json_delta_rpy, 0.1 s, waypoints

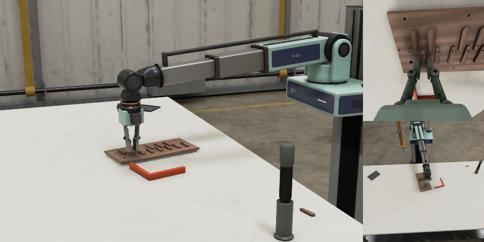R 856 89 43, 0 0 -100, -98 -19 0, 14. Base. Camera 1272 1816 601, -31 -91 -26, -95 33 -1

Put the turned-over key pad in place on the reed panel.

{"arm": {"position": {"x": 0.2, "y": -0.5, "z": -4.3}, "rotation": {"roll": -0.1, "pitch": 0.0, "yaw": 0.1}, "grip": 0.00}, "base": {"forward": 0.0, "left": 0.1, "turn_left": 0.0}}
